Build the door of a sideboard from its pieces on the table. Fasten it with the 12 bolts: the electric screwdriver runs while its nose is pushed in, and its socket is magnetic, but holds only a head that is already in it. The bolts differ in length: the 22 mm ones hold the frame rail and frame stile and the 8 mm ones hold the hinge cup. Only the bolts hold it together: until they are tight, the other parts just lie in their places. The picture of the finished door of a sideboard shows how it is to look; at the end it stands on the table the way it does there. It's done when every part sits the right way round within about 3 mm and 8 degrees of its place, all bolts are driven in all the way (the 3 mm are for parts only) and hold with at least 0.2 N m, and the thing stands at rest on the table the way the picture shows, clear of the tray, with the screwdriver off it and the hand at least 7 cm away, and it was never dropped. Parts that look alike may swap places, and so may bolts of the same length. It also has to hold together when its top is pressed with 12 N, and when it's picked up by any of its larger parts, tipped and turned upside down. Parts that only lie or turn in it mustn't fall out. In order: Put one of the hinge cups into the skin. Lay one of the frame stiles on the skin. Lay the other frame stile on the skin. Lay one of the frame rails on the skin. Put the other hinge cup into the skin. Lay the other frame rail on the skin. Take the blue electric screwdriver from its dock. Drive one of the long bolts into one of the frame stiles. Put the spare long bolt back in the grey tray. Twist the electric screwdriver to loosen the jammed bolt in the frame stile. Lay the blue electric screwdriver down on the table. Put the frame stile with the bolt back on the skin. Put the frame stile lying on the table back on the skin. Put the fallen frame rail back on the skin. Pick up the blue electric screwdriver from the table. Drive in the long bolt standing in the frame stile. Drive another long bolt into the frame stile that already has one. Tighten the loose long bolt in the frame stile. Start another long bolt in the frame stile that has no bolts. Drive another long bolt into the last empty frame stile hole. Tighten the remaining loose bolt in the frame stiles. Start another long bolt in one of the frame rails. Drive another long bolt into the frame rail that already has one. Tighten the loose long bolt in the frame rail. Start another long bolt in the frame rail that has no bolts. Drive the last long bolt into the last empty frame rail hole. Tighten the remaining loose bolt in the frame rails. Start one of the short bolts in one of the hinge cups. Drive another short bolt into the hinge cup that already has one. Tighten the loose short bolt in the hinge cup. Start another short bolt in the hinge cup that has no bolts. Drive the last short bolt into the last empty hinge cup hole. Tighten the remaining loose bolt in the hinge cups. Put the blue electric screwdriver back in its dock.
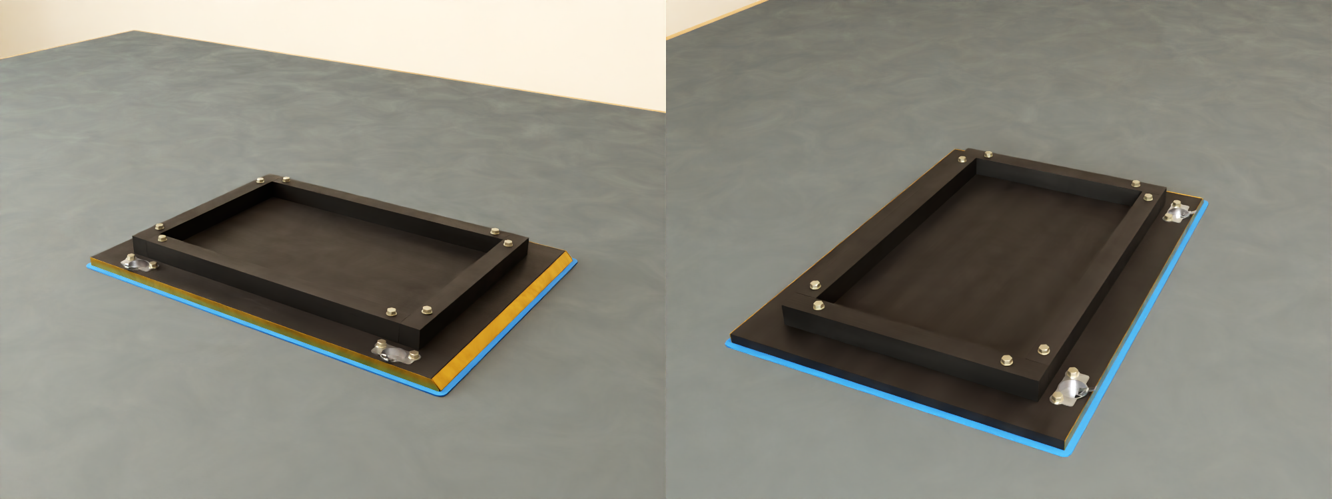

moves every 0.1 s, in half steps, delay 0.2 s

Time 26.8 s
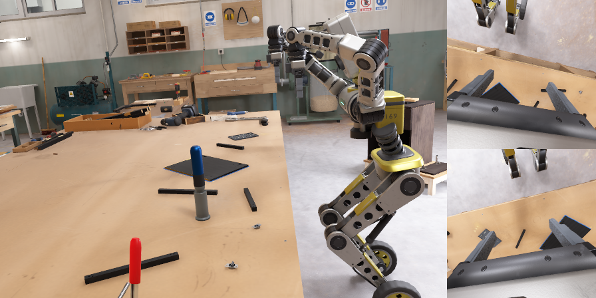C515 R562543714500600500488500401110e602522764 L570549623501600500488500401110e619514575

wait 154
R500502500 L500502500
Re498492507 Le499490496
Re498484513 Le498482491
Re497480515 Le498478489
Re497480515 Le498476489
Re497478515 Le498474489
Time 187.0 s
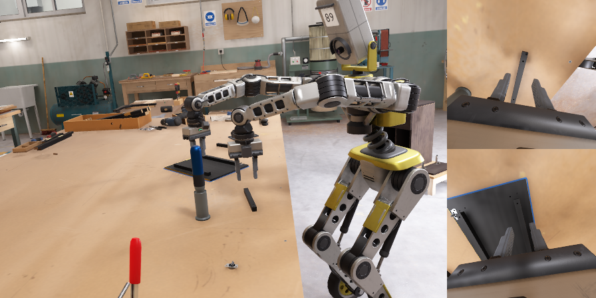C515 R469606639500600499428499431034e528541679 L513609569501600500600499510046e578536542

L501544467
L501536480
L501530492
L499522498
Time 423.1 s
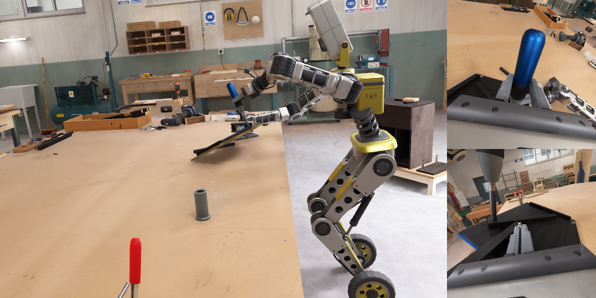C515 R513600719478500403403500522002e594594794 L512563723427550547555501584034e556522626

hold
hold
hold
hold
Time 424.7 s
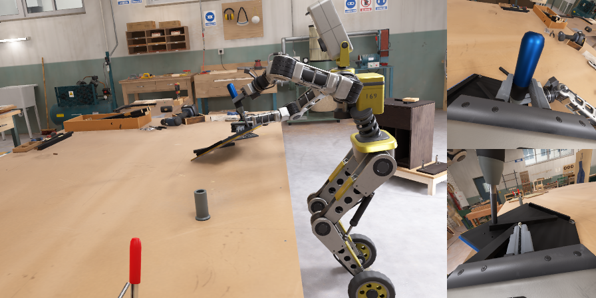C515 R513600719478500403403500522002e594594794 L512563723428551547555501583034e556522626

hold
hold
L502498499
hold
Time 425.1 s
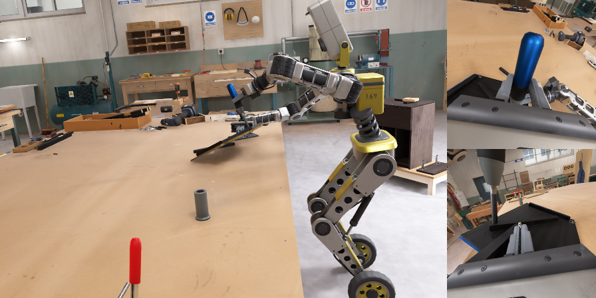C515 R513600719478500403403500522002e594594794 L512563723428550547555501583035e556522626

hold
L500500500
hold
L500498497
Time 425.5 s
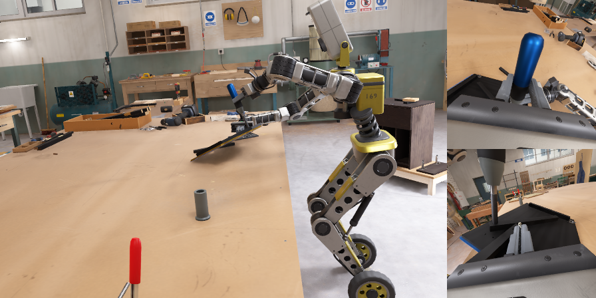C515 R513600719478500403403500522002e594594794 L513563723428551547555501583034e556522626

hold
hold
L502500499
hold
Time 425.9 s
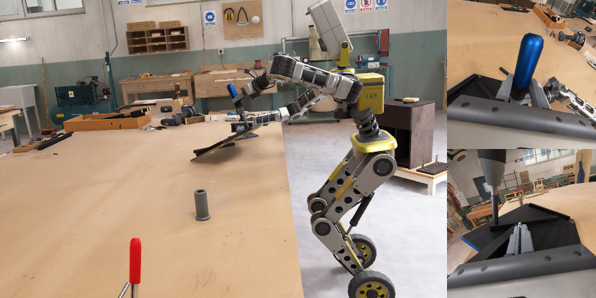C515 R513600719478500403403500522002e594594794 L512563723428550547555501583034e556522626

hold
hold
hold
hold
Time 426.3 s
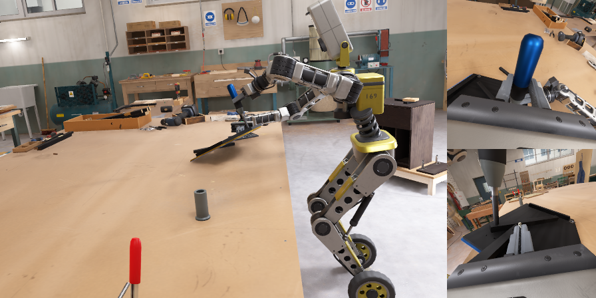C515 R513600719478500403403500522002e594594794 L512563722428551547555501584035e556522626

L502498499502500493500
hold
hold
hold
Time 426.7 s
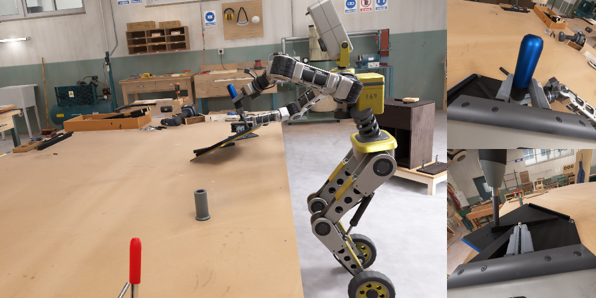C515 R513600719478500403403500522002e594594794 L512563723428550548555501583034e556522626

hold
hold
L500500500502498499500
L500498500500498497500
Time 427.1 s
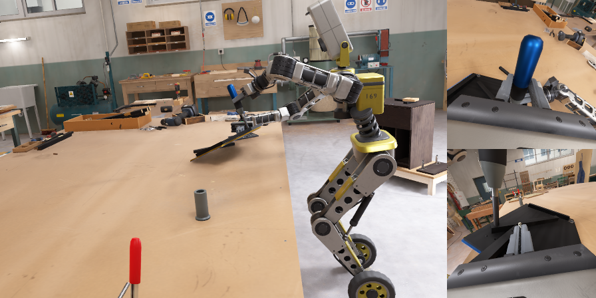C515 R513600719478500403403500522002e594594794 L512563722428551547555500583035e556522626

hold
hold
L502500499
L502500499500500494500
